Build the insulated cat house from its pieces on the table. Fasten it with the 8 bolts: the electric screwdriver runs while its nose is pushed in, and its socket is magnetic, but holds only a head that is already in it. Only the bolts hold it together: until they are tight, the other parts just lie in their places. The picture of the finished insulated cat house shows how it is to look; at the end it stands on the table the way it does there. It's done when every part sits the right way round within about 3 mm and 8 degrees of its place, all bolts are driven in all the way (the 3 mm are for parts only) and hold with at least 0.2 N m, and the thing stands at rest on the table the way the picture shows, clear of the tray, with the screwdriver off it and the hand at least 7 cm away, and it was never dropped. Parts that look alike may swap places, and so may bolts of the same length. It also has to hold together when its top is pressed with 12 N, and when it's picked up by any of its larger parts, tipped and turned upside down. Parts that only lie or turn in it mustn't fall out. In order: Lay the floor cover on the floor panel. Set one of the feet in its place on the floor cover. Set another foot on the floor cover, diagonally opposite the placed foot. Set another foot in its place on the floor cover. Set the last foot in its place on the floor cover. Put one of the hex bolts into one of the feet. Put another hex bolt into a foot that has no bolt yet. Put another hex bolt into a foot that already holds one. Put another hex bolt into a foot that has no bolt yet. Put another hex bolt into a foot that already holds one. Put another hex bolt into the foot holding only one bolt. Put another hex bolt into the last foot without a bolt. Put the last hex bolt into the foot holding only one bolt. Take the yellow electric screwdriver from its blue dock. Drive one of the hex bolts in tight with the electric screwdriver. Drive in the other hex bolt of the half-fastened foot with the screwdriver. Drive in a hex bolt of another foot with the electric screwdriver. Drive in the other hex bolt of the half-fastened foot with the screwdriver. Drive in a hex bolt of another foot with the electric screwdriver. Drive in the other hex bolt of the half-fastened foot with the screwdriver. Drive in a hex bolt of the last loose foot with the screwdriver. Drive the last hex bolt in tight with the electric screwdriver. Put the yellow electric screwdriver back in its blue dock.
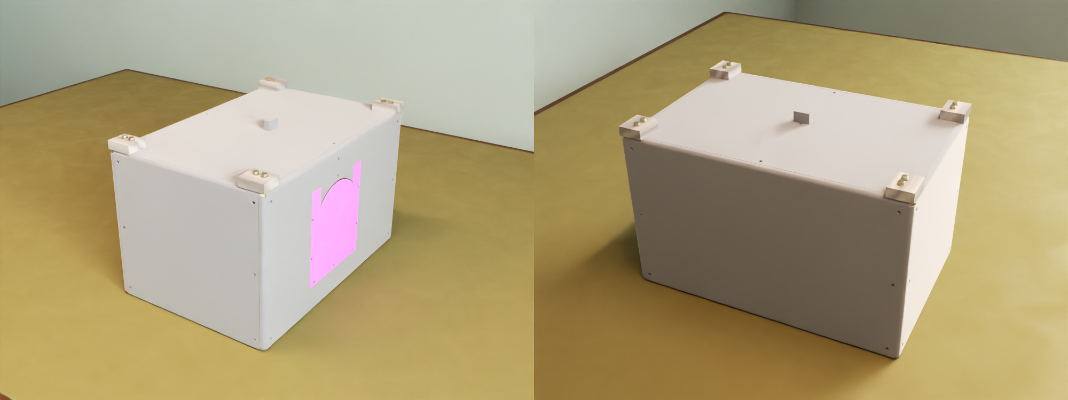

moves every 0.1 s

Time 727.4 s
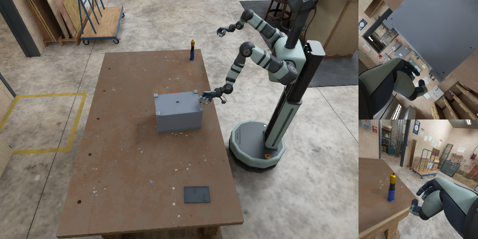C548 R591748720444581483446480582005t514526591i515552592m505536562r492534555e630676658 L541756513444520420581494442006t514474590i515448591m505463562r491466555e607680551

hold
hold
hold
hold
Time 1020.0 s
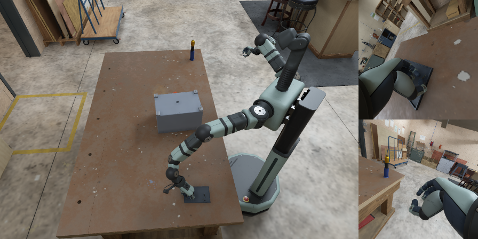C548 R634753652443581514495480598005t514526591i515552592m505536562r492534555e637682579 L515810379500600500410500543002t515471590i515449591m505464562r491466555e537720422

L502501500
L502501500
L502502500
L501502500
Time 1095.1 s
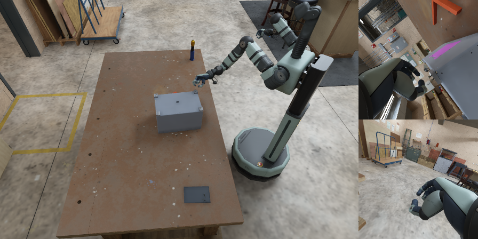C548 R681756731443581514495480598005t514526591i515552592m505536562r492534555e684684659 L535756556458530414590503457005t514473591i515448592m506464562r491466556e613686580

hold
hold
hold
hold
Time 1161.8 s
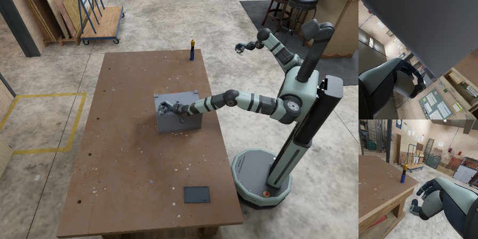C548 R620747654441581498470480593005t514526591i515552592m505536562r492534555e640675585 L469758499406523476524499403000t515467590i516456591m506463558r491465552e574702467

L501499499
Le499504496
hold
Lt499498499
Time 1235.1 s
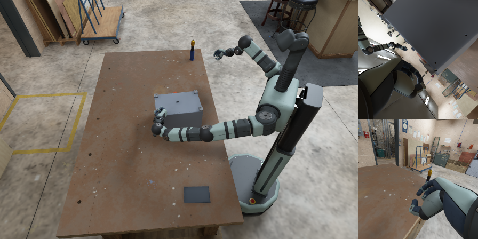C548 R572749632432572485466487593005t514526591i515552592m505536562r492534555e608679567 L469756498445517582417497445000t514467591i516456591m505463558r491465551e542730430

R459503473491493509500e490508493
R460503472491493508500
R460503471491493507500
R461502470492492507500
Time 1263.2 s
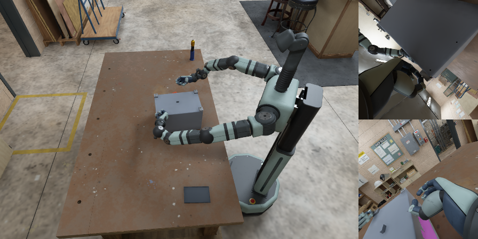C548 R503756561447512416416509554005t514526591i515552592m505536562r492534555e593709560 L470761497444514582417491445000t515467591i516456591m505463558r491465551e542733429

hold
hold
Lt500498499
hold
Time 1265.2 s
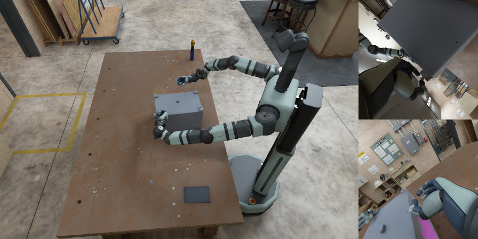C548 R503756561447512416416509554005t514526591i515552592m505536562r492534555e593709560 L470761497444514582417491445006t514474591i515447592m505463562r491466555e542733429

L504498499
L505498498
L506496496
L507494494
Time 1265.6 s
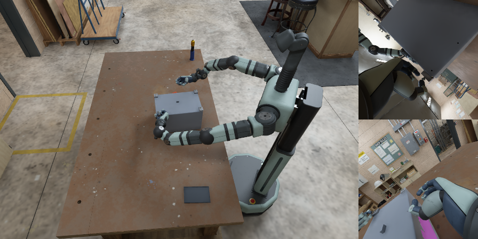C548 R503756561447512416416509554005t514526591i515552592m505536562r492534555e593709560 L471760496444514582417491444006t514474591i515447592m505463562r491466555e542732428

L508491492
L510489492
L509489493
L506493496
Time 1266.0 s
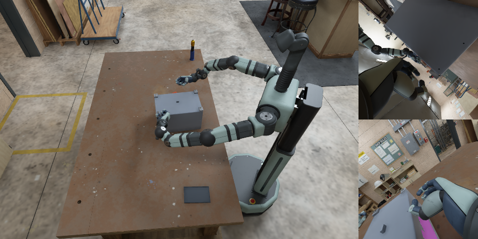C548 R503756561447512416416509554005t514526591i515552592m505536562r492534555e593709560 L473756493444514581417491444006t514474591i515447592m505463562r491466555e542727421

L504497499
hold
hold
hold
R502499500
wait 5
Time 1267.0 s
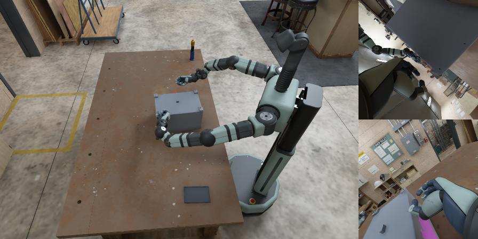C548 R503756561447512416416509554005t514526591i515552592m505536562r492534555e593709560 L474756493444514582417491444006t514474591i515447592m505463562r491466555e542727420

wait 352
Rt500499502i499502503m500500502
Rt500492509i499511510m499502513r500499507
Rt500480514i500525514m498514531r499502525
Rt501470511i502529510m498540539r498526544
Rt499472505i503523503m499549529r497549540
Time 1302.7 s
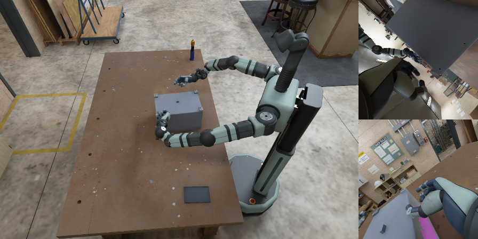C548 R503756561447512416416509554041t515509604i514576606m504548593r491535581e593709560 L474756493444514582417491444006t514474591i515447592m505463562r491466555e542727420

Rt498482500i503511499m500535513r499550522
Rt498491498i502506498m500519501r500535504
Ri501503499m500509500r500516498
Rr500507499
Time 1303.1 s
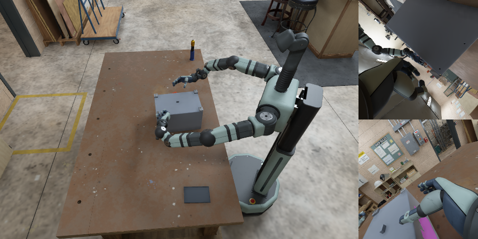C548 R503756561447512416416509554081t513490603i517587605m503586605r490587603e593709560 L474756493444514582417491444006t514474591i515447592m505463562r491466555e542727420

Rm500503500r500503499
hold
L503496499501499499500
L504492495502498498500
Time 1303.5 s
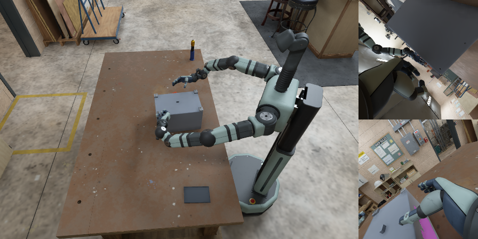C548 R503756561447512416416509554081t513489603i517588605m503589606r490590602e593709560 L474756492443514581418492444006t514474591i515447592m505463562r491466555e542726420

L506489488503497496500
L507486479504495493500
L508486471506493490500
L508486464507492488500
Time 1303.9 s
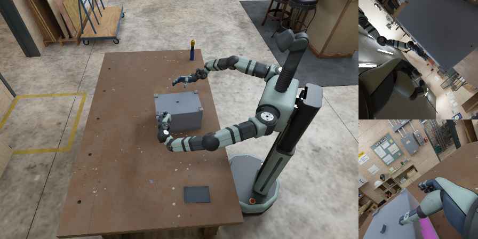C548 R503756561447512416416509554081t513490603i517588605m503589606r490590602e593709560 L475751482438515577423506437006t514474591i515447592m505463562r491466555e544721410

L507488459508491487500
L506490456508491487500
L506492455508491488500
L507492454508491488500
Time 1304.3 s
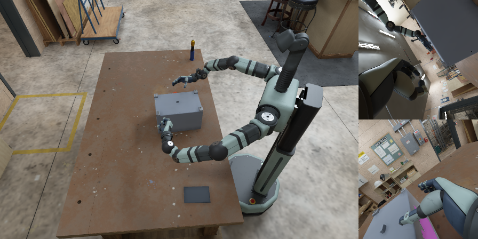C548 R503756561447512416416509554081t513490603i517588605m503589606r490590602e593709560 L477748463431519570435527429006t514474591i515447592m505463562r491466555e551719395

L508491453509491487500
L508491452509491487500
L507492452508491487500e523504474
L506492454508491487500
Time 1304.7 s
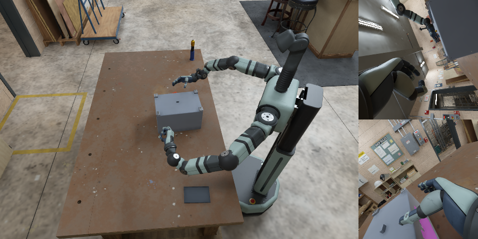C548 R503756561447512416416509554081t513489603i517588605m503589606r490590602e593709560 L479745443426524563452547426006t514474591i515447592m505463562r491466555e561719383

L506492456508491487500
L506492457508491487500
L505492463508492489500
L504493468507492490500
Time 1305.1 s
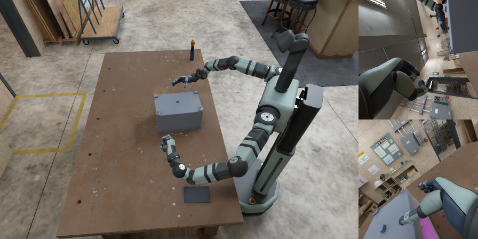C548 R504756561447512416416509554081t513489603i517588605m503589606r490590602e593710560 L480742425424531557471562428006t514474591i515447592m505463562r491466555e570719375

L503495477505494492500
L503497486503496494500
L502498494502498497500
hold
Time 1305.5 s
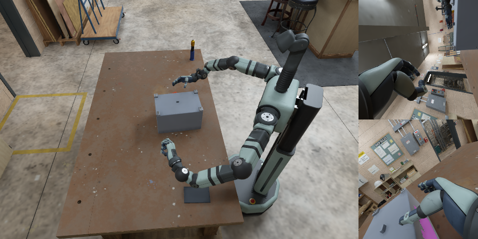C548 R504756561447512416416509554081t513489603i517588605m503589606r490590602e593710560 L481742419423534555480568429006t514474591i515447592m505463562r491466555e573719372

L502499501
hold
hold
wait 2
B501497503
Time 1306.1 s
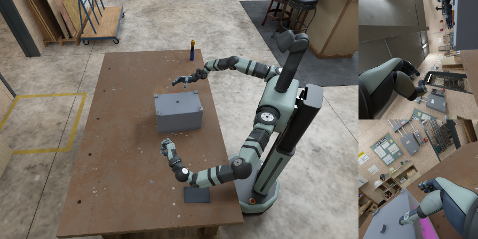C548 R503756561447512416416509554081t513489603i517588605m503589606r490590602e593710560 L481742419423534555480568429006t514474591i515447592m505463562r491466555e573719372

B505488511
B511474524
B517461537
B522452546
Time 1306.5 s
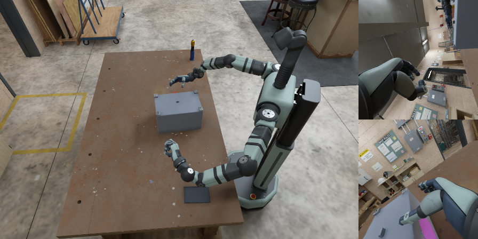C548 R498756561454512412412509547081t513489603i517588605m503589606r490590602e589710567 L486742419419534548485568428006t514474591i515447592m505463562r491466555e580719378

B525446551
B526445552
B523449549
B519458540
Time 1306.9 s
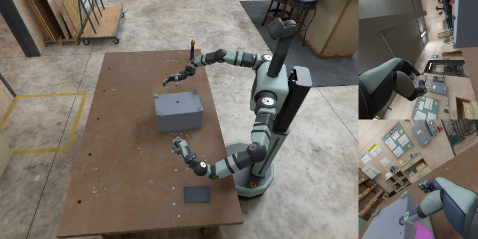C548 R486757563467512406406509534081t513489603i517588605m503589606r490590602e576710580 L495742420413534536496567426006t514474591i515447592m505463562r491466555e595719392

B514469530
B507484516
B502491509
B502486512
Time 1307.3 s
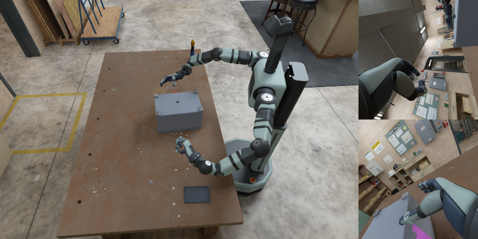C548 R483756562472512405405509530081t513489603i517588605m503589606r490590602e570709585 L499742420412534532499568426006t514474591i515447592m505463562r491466555e601719399

B504471525
B507456537
R501502510 B509446545
B510440549
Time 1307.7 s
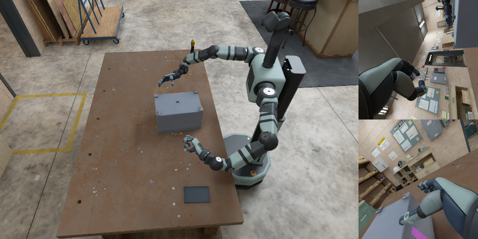C548 R479756563482512402402509519081t513489603i517588605m503589606r490590602e564710594 L511742423409534522507567426006t514474591i515447592m505463562r491466555e613719411

B510440551
B509445548
B507454540
B505466529
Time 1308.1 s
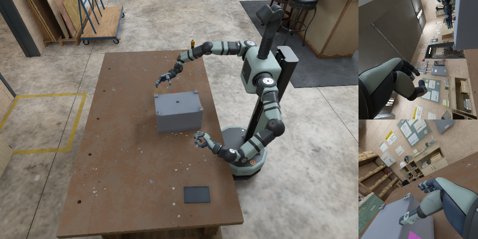C548 R475757562495512401401509506081t513489603i517588605m503589606r490590602e555710604 L525742428406534510517567428006t514474591i515447592m505463562r491466555e627719430

B503481516
hold
hold
L502500497
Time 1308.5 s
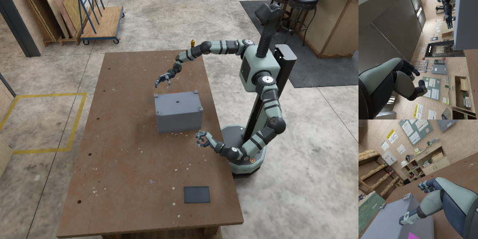C548 R475756561497512401401509504081t513489603i517588605m503589606r490590602e552710607 L526742428406534508518568429006t514474591i515447592m505463562r491466555e630719434

hold
hold
hold
hold
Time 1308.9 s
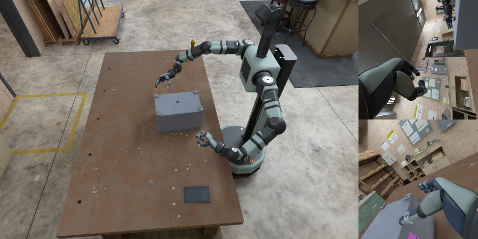C548 R475756562497512401401509505081t513489603i517588605m503589606r490590602e552710607 L526742428406534508518567428006t514474591i515447592m505463562r491466555e630719434

hold
hold
hold
hold
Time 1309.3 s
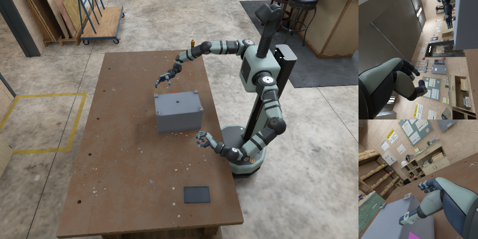C548 R475756561497512401401509504081t513489603i517588605m503589606r490590602e552710607 L526742428406534508518568429006t514474591i515447592m505463562r491466555e630719434

hold
Rt500503501i500499500m500499499r500498500
R502496502500502500500t500504502m500500499r500496500
R503492503500504499500t500503501i500499500m500497500
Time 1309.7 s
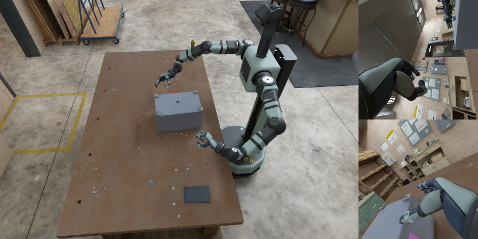C548 R475756562496512401401509506081t513491604i517585606m503589605r490588602e553709606 L526742428406534508518568429006t514474591i515447592m505463562r491466555e630719434

R503486506501508498500i500501500
R503481510502512497500
R502477514502515496500
R501477519503518496500
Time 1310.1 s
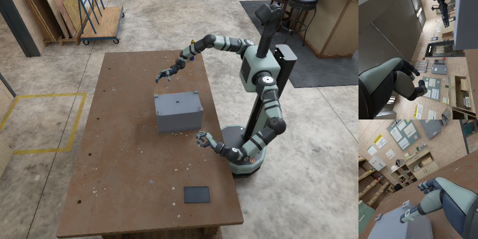C548 R475748566478515404404514524080t513493604i517585605m503586605r490586602e556694602 L526742428406534508518568429006t514474591i515447592m505463562r491466555e630719434

R501479522503519496500
R503482524503519496500
R504485524503519496500e518466500
R504486524503519496500
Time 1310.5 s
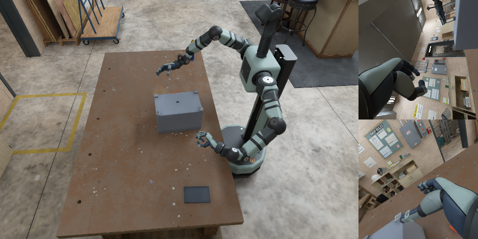C548 R475741576453522414415517550080t513493604i517586605m503586605r490586602e564678599 L526742428406534508518568429006t514474591i515447592m505463562r491466555e630719434

R504486527502520496500
R504488528502520497500t500502500m500499500r500498500e516479499
R505491528503520497500t500504500i500497500m500495500r500496500
R506493528503519497500t500505500r500495500
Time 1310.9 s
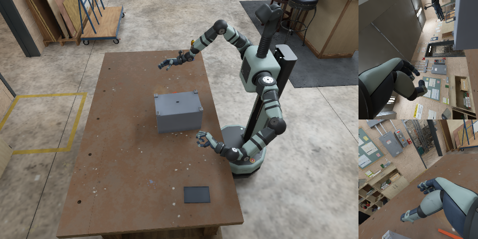C548 R476738586435526429431519570077t513495604i517585606m503585605r490584602e571668599 L526742428406534508518568429006t514474591i515447592m505463562r491466555e630719434

R506493529503519498500t500505500i500497500m500495500r500495500
R506492531503520498500i500496500m500496500e506492503
R508494531503520498500t500503500i500499500m500499500
R509495533503520498500t500510501i500495501m500497500
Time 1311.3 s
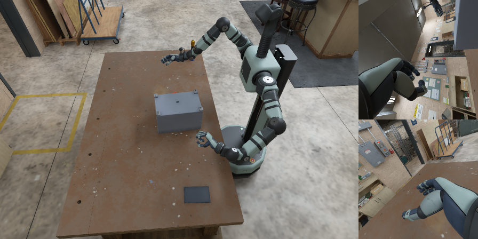C548 R478735601417532453457518588067t513500604i517580606m503580605r490579602e574664599 L526742428406534508518568429006t514474591i515447592m505463562r491466555e630719434

R510497532503520499500t499500500i500499500m500499500
R511498532503520499500t500498500e498504496
R512500533503520499500e495505503
R513500535503520499500
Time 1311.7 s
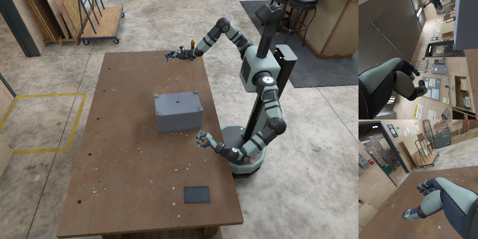C548 R482734615408535480484514598065t513500605i517579606m503578605r490579602e574665598 L526742428406534508518568429006t514474591i515447592m505463562r491466555e630719434

R514500536504520500500
R515501536504520500500
R516503535504520500500
R516505536504520501500
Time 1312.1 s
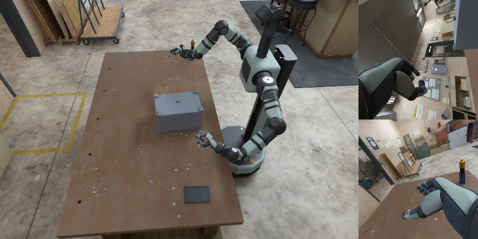C548 R488735630407535509512508599066t513500605i517579606m503578605r490579602e572668596 L526742428406534508518568429006t514474591i515447592m505463562r491466555e630719434

R518506538504519501500
R520505540504519501500
R523507540504520502500
R525510540504520502500
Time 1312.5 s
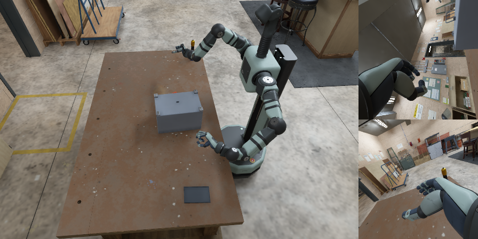C548 R497738647412532536539503592066t513500605i517579606m503578605r490579602e567673596 L526742428406534508518568429006t514474591i515447592m505463562r491466555e630719434

R526511540504519502500
R526511542505519503500e485522505
R526512543505519503500
R526513542505518503500
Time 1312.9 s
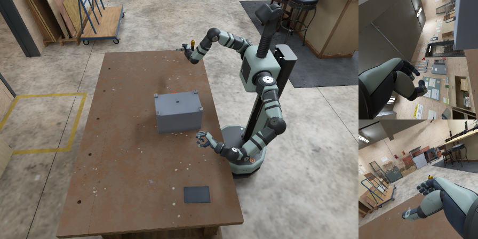C548 R506742663423526558560500580066t513500605i517579606m503578605r490579602e561682599 L526742428406534508518568429006t514474591i515447592m505463562r491466555e630719434

R528516543505518503500
R530519543506517504500e486533507
R531521543506516504500
R532521541506515504500
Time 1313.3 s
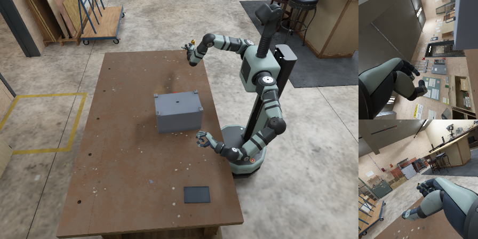C548 R519749681438517577577497563066t513500605i517579606m503578605r490579602e556694604 L526742428406534508518568429006t514474591i515447592m505463562r491466555e630719434

R533522541506515504500
R533523542506514504500
R530525542506513505500
R527525541507512505500
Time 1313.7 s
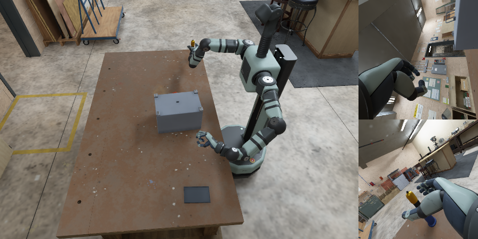C548 R534760700456505590590498544066t513500605i517579606m503578605r490579602e552709616 L526742428406534508518568429006t514474591i515447592m505463562r491466555e630719434

R522523538507510504500
R517520534506508504500
R511514526504506503500
R507510518502504502500
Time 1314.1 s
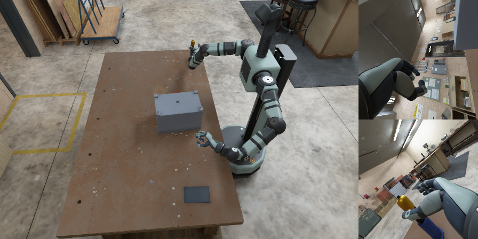C548 R540767713467495594594499533066t513500605i517579606m503578605r490579602e553726625 L526742428406534508518568429006t514474591i515447592m505463562r491466555e630719434

R504505509501502501500
hold
hold
hold
R501500501
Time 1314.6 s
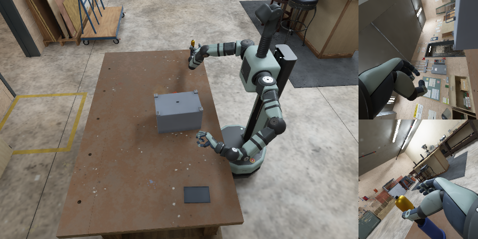C548 R541768715468495595595500532066t513500605i517579606m503578605r490579602e554729627 L526742428406534508518568429006t514474591i515447592m505463562r491466555e630719434

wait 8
R501500502
R500499504
R498499507501500500500
R497499512
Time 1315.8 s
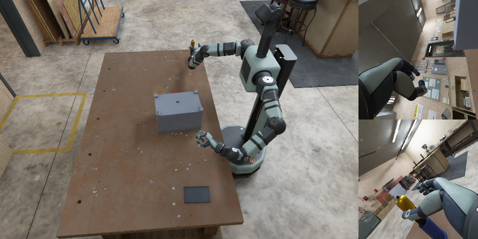C548 R541768715468494595595500532066t513500605i517579606m503578605r490579602e554730627 L526742428406534508518568429006t514474591i515447592m505463562r491466555e630719434

R495499516501500500500
R493498520501500501500
R492498524
R492498527501500500500
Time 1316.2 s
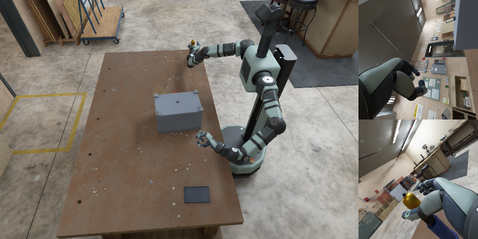C548 R537767724468492595595500532066t513500605i517579606m503578605r490579602e557735632 L526742428406534508518568429006t514474591i515447592m505463562r491466555e630719434

R493498527
R494498523
R494498519
R496498513
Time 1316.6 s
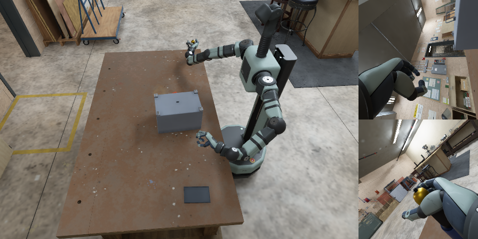C548 R534766733469492595595499531066t513500605i517579606m503578605r490579602e563745640 L526742428406534508518568428006t514474591i515447592m505463562r491466555e630719434

R498498508
R500498503e499499500
hold
hold
